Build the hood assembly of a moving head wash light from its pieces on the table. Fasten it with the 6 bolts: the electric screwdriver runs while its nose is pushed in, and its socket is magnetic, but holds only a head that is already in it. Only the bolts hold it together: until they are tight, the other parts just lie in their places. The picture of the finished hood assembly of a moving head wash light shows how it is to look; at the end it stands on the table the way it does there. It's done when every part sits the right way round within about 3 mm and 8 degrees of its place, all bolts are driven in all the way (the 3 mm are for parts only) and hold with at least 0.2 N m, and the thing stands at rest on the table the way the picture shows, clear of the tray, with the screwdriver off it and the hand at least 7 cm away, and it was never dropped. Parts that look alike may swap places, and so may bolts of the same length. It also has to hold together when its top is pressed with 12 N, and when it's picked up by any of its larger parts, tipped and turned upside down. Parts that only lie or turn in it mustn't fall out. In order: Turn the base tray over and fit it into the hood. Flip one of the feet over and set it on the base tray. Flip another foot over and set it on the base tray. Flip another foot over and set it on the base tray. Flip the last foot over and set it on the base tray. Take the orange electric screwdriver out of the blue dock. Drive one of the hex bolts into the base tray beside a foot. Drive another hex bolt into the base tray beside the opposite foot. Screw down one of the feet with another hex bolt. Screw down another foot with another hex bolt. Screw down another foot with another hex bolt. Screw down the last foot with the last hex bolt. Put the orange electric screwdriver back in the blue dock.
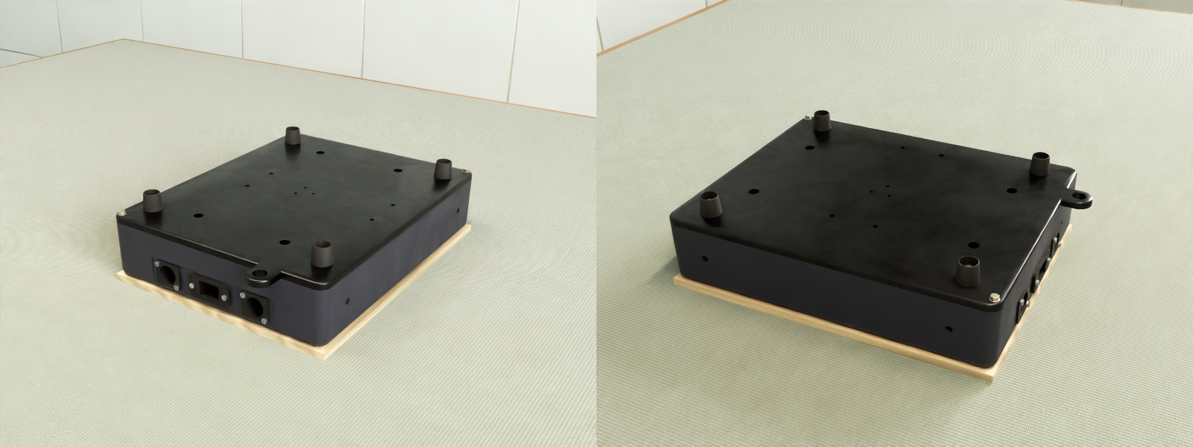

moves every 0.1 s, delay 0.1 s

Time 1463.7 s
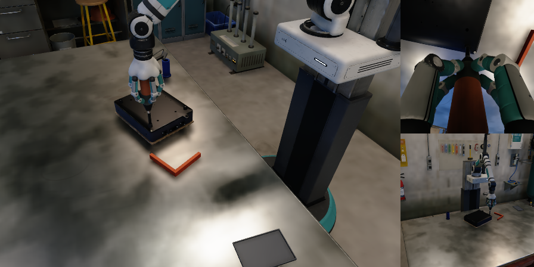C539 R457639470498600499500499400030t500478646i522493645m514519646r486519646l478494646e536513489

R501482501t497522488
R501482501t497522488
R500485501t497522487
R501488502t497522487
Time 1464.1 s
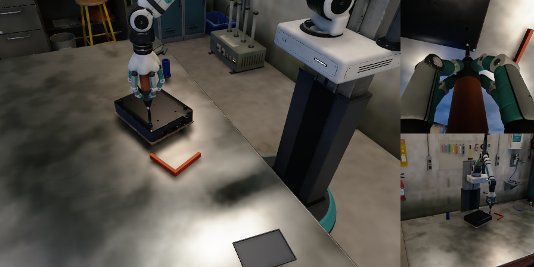C539 R457634470498600499500499400030t500478646i522493645m514519646r486519646l478493646e538510489

R501488505500501500500t497522487
R501488514500503500500t497522488
R502489529500505500500t497522488
R503492542500507500500t497522487
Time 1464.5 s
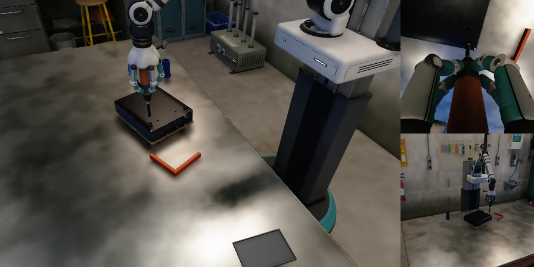C539 R457629473498600499498499400030t500478646i522493645m514519646r486519646l478493646e540507490

R504494549500509500500t497522487m478478481
R505497552500510499500t497522487
R504498552500510499500t497522487i479508488
R503498551500510500500t497522487
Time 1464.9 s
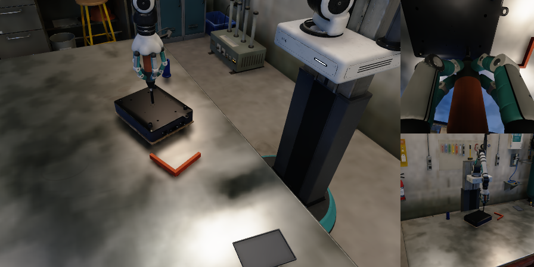C539 R459627495499600499484499401030t500478646i522493645m514519646r486519646l478493646e541504502

R504498552500510500500t497522487
R504499553501509500500t497522487
R504501553501509500500t497522487
R504501552501510500500t497522487
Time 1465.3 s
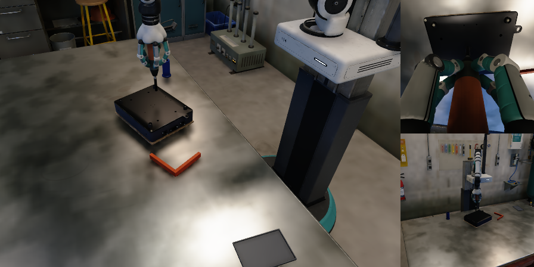C539 R460628515499600499472499404030t500478646i522493646m514519646r486519646l479493646e542504509

R504499553500510500500t497522487
R504498553500510500500t497522487
R504499553501510500500t497522487
R504499552501510499500t497522487
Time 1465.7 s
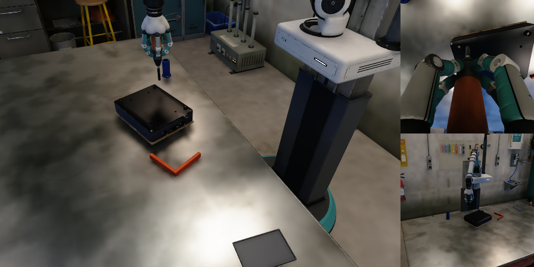C539 R461628540499600500456499410030t500478646i522493646m514519646r486519646l479493646e542506522

R504497552500510499500t497522487
R504496552500510500500t497522487
R504496552501509500500t497522487
R504497552501509500500t497522487i478508487
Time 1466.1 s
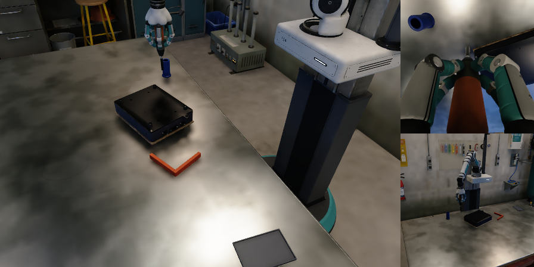C539 R462628563500600500444500417030t500478646i522493646m514519646r486519646l479493646e541511532

R504498552501510500500t497522487
R505498548501509500500t497522487
R504497539501508500500t497522487
R503497531500506501500t497522487
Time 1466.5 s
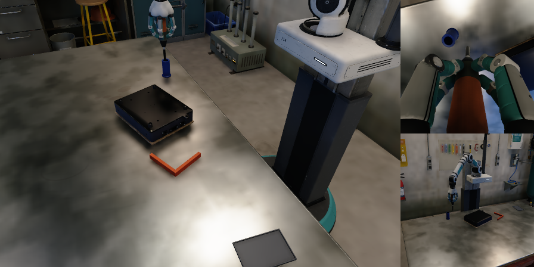C539 R463628584500600501433501426030t500478646i522493646m514519646r486519646l479493646e541517541

R502498526500505501500t497522487
R502498520501504500500t497522487
R502498510t497522487
Rt497522487m479477480
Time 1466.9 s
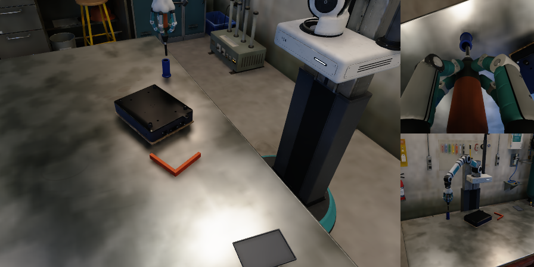C539 R464628594500600501428500430030t500478646i522493646m514519646r486519646l479493646e541521545

Rt497522487l531512477
Rt497522487
Rt497522487
Rt497522487
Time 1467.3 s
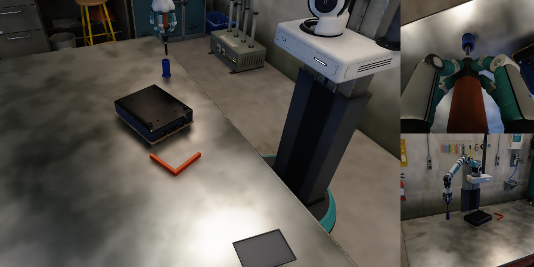C539 R464628595500600501428501431030t500478646i522493646m514519646r486519646l479493646e541521545

Rt497522487m479477481l531512478
Rt497522487
Rt497522487
Rt497522487
Rt497522487
Rt497522487
Rt497522487
Rt497522487
Rt497522487
Rt497522487l531513477
Rt497522487
Rt497522487l531513478
Rt497522487m479476480
Rt497522487
Rt497522487
Rt497522487
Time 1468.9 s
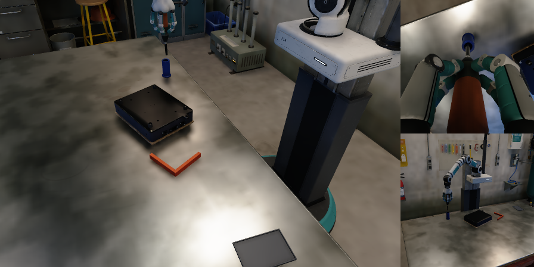C539 R464628595500600501428501431030t500478646i522493646m514519646r486519646l479493646e541521545

Rt497522487
Rt497522487
R502503499500500501500t497522487
R502510499500500502500t497522487
R502520499500500502500t497522487
R502528499500500502500t497522487
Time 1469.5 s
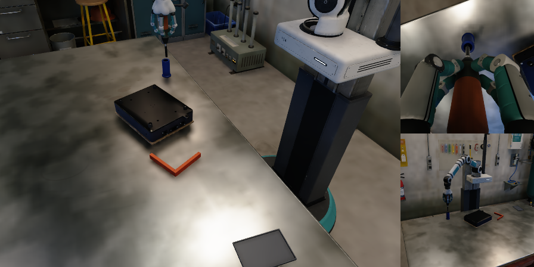C539 R464633594498600501428499431030t500478646i522493646m514519646r486519646l479493646e541522546

R502534499t497522487
R502533500t497522487
R501526499t497522487
R501517499t497522487
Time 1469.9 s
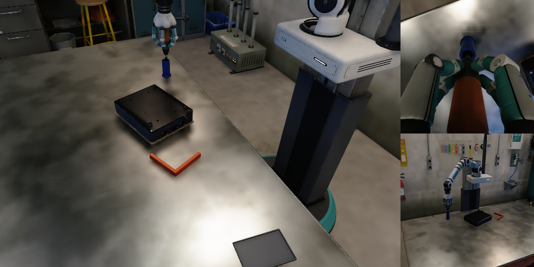C539 R464647594498600501428499430030t500478646i522493646m514519646r487519646l479493646e538528548

R501507499t497522487
Rt497522487
Rt497522487
Rt497522487
Rt497522487
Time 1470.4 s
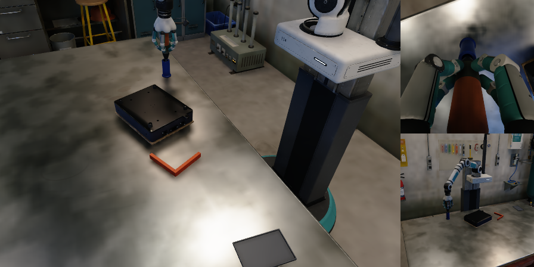C539 R464650594497600501428499430030t500478646i522493646m514519646r486519646l479493646e537531548

Rt497522487i478509487
Rt497522487
Rt497522487
Rt497522487
Rt497522487
R501498500t497522487r518471476
R501500500t497522487
R501501500t497522487
R501502500t497522487
R501502500t497522487
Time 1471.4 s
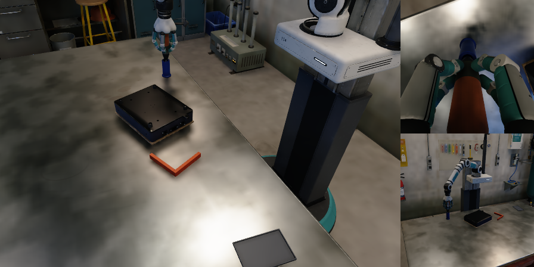C539 R464651594497600501428499430030t500478646i522493646m514519646r486519646l479493646e537532548

R501503500t497522487
R501502500t497522487
R502502499t497522487
R502502499t497522487
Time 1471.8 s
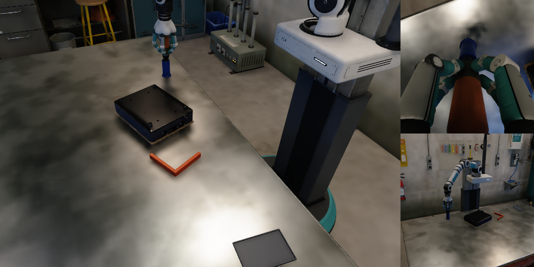C539 R463654595497600501428499430030t500478646i522493646m514519646r486519646l479493646e536533549

R502502499t497522487
R502502500t497522487l530512479
R502503500t497522487r518471477
R502502500t497522487
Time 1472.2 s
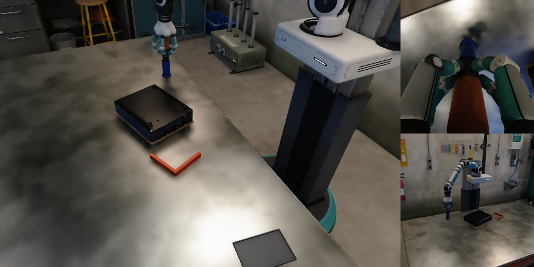C539 R463655594497600501428499430030t500478646i522493646m514519646r486519646l479493646e536534549

R501497500500500500500t497522487l531512478
R502497500t497522487
Rt497522487
Rt497522487
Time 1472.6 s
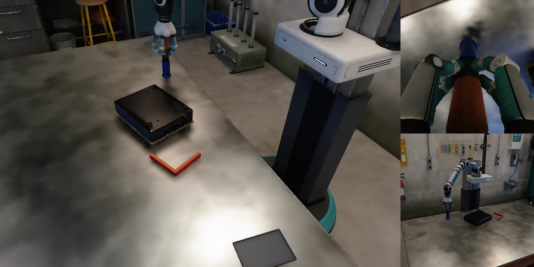C539 R463655594497600501428498430030t500478646i522493646m514519646r486519646l479493646e536535549

Rt497522487
Rt497522487
Rt497522487
R502499500t498517491i483506490m484482486r514477484l524510485
Rt499506497i494502497m494493496r505492496l509504496
R503499499t500499500i501500500m500500501r500500501l500500501
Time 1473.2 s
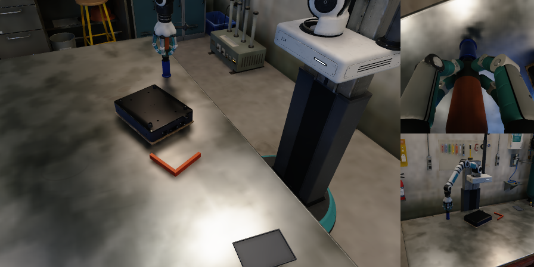C539 R463655594497600501428498430031t500477647i523493646m514520646r486520646l478493646e536534549

Rm500501500r500500499l499500500
Rt500499500r500500499
Ri501500500m500500499l500500499
Rt500497500i503499500m502502500r499501500l498499499
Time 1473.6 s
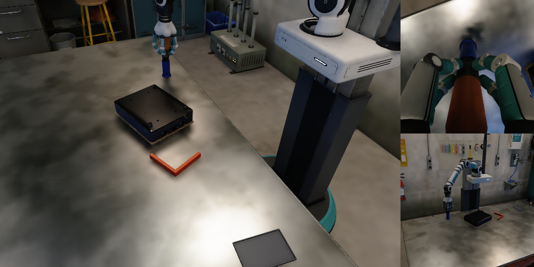C539 R464655594497600501428498430035t500475647i524493646m515521647r485522646l476493647e536534549

Rt500493500i506498500m504505500r496504500l494498499
Rt500490500i509497501m506508500r494508500l489496500
Rt500489500i511496501m507509500r492511500l489496500
Rm505506500r495507500
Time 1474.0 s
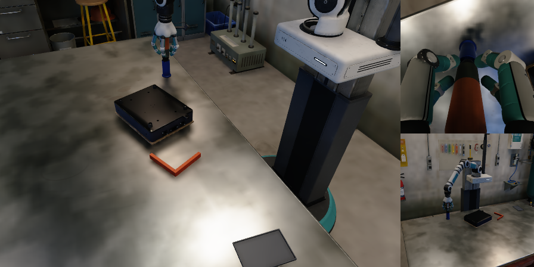C539 R464655594497600501428499430050t500467647i531490646m519527647r480527646l469490646e536534549

Ri504498500m502503500r498503500
hold
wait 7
R501497500
R501492500
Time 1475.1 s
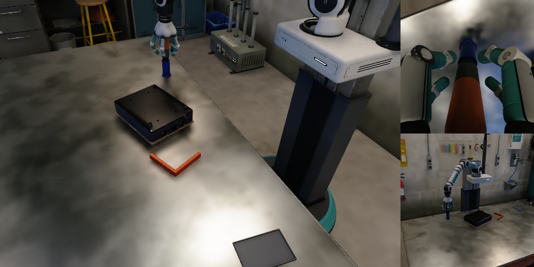C539 R464655594497600501428499430061t500461647i537488647m523531647r477532646l463488646e536534549

R501483499
R501472499
R501461499
R501454500
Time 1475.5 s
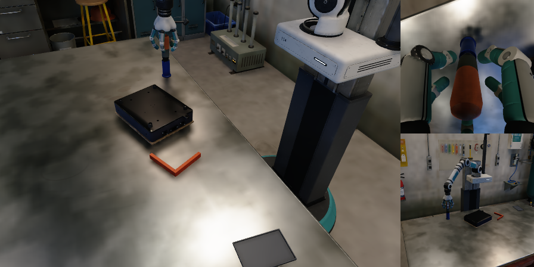C539 R464645594497600501428499430061t500461647i537488647m523531647r477532646l463488646e539527547

R501451500
R501455500
R501464500
R501475500
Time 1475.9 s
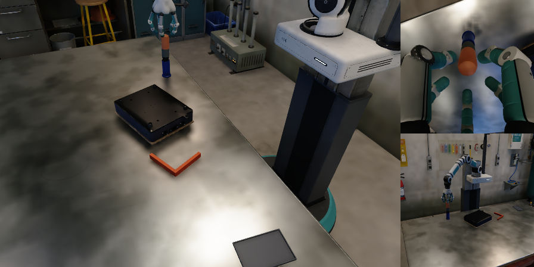C539 R463626595497600501428499431061t500461647i537488647m523531647r477532646l463488646e543518545

R501485499
hold
hold
hold
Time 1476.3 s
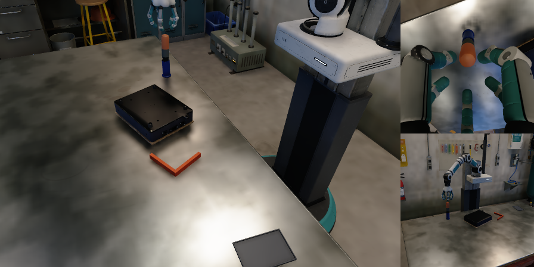C539 R463623594497600501428499431061t500461647i537488647m523531647r477532646l463488646e543517544

hold
hold
hold
hold
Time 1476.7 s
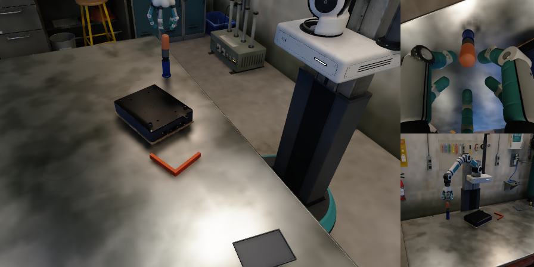C539 R463623594497600501428499431061t500461647i537488647m523531647r477532646l463488646e543517544

hold
hold
hold
hold
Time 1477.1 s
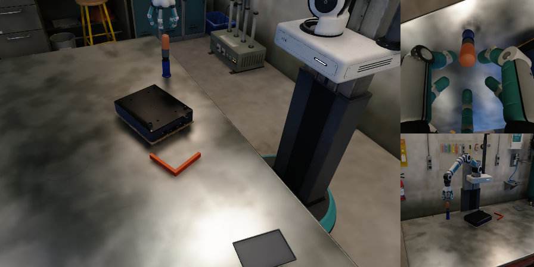C539 R463623594497600501428499431061t500461647i537488647m523531647r477532646l463488646e543517544

done
